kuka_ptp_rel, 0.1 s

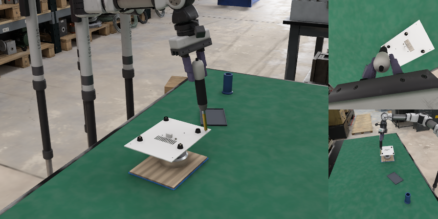R joints 86 97 -84 82 -80 84 27, 707 -392 280, 22 4 -97, -47 -87 -14, 34. Torso joints 677. Base. Camera 1157 -1436 670, -43 81 -40, 88 47 -1

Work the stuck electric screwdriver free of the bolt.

PTP_REL {A1 -0.03, A2 -0.02, A3 0.00, A4 -0.05, A5 -0.02, A6 0.01, A7 -0.02}
GRIP(0.5)
